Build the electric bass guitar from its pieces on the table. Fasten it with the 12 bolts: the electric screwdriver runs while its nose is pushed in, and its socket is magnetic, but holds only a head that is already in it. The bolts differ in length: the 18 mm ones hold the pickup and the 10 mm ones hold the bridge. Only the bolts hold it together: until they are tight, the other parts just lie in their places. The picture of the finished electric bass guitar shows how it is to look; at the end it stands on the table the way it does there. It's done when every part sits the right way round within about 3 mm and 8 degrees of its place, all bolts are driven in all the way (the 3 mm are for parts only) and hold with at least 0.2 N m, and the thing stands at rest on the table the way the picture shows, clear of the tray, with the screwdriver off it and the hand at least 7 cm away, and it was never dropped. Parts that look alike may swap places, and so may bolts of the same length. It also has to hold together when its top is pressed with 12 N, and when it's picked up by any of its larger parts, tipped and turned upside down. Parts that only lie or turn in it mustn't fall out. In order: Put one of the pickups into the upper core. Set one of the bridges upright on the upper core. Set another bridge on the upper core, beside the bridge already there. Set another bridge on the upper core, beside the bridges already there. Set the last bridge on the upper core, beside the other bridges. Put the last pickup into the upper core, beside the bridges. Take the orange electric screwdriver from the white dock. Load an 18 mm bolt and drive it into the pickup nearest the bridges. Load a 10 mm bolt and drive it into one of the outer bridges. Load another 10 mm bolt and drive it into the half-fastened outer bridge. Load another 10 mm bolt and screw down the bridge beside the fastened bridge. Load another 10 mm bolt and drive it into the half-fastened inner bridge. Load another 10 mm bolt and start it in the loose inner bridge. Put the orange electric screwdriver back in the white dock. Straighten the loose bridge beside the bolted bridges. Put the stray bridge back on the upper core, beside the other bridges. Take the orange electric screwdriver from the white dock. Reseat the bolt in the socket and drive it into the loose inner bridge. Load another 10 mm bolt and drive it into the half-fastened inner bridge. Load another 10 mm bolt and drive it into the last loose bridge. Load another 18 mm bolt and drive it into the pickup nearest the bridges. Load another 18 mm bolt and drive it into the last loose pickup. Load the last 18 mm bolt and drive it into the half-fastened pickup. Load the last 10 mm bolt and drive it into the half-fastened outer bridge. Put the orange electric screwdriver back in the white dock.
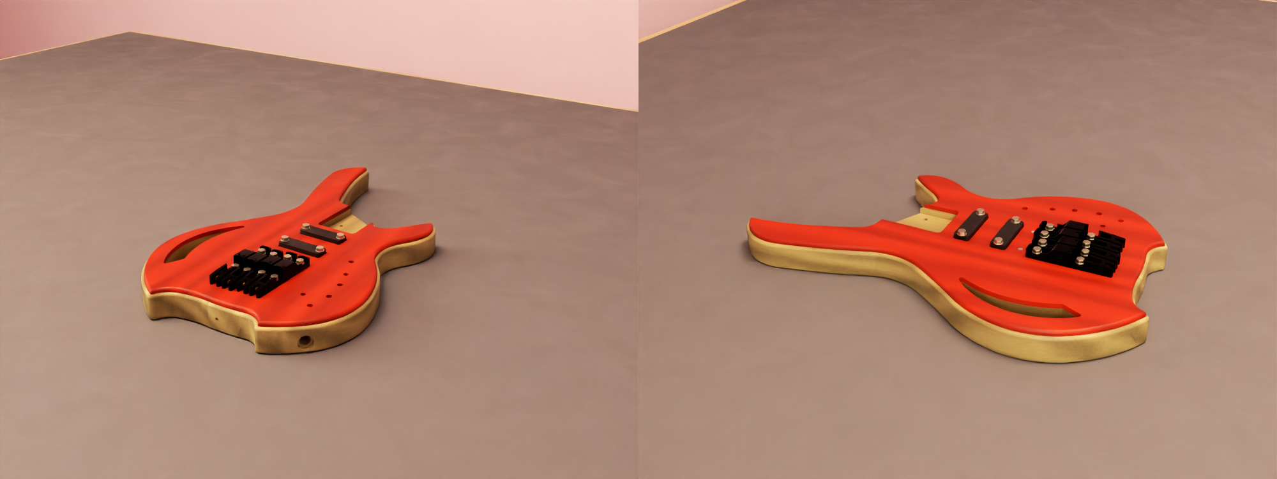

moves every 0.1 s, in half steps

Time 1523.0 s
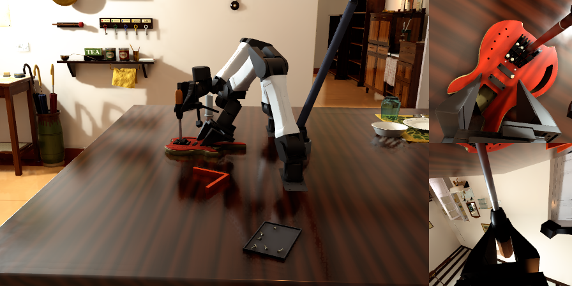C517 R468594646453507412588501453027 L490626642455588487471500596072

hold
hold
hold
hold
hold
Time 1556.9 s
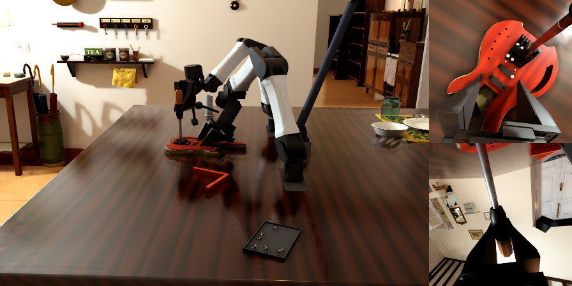C517 R468592645470508405595503470027 L490626642455588487472500596072

hold
hold
hold
hold
hold
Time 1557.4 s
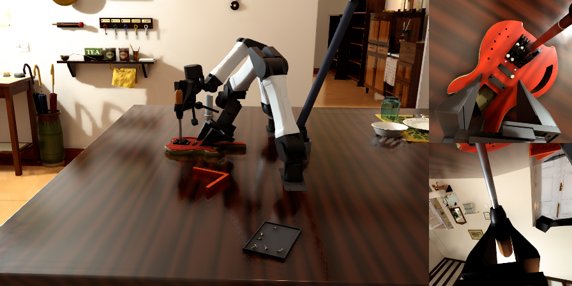C517 R468592645470508405596503471027 L490626642455588487472500596072

hold
hold
hold
hold
R491434492
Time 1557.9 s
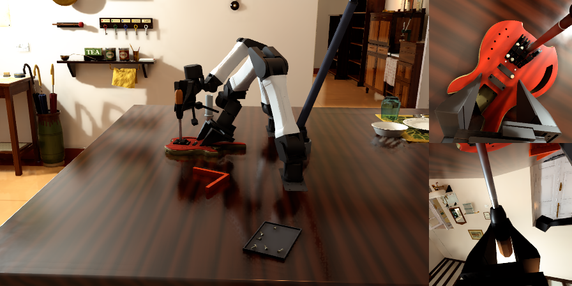C517 R468592645471508405596503471027 L490626642455588487472500596072

hold
hold
hold
hold
hold
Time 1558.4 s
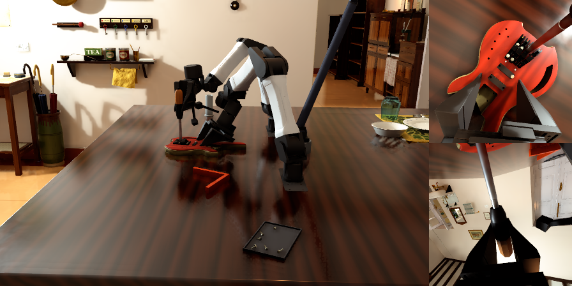C517 R468592645471508405596502471027 L490626642455588487472500596072

hold
hold
hold
hold
hold
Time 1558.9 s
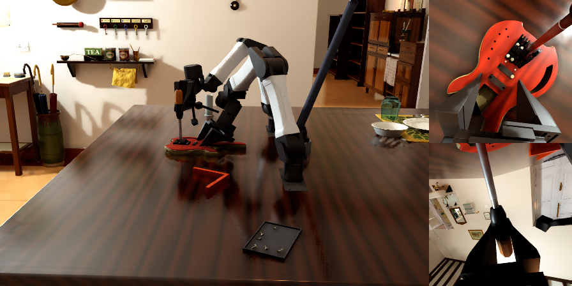C517 R468592645471508405596502471027 L490626642455588487472500596072

hold
hold
hold
hold
hold
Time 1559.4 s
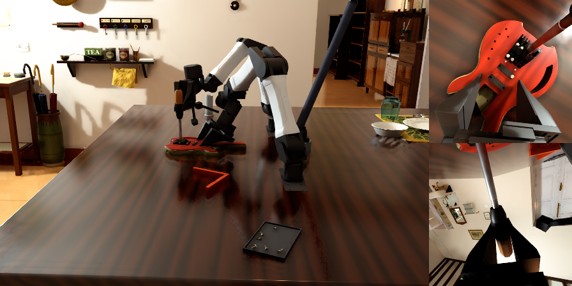C517 R468592645471508405596502471027 L490626642455588487472500596072

hold
hold
hold
hold
hold
